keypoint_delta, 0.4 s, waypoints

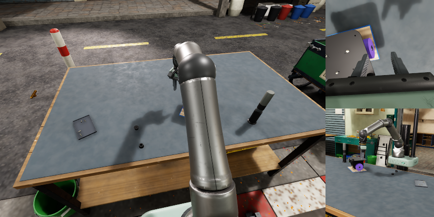R 98 550 690, 6 100 -1, -86 5 51, 50. Base. Camera 694, 0 71 70, 100 0 0

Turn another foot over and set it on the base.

R422519451498498482537500523
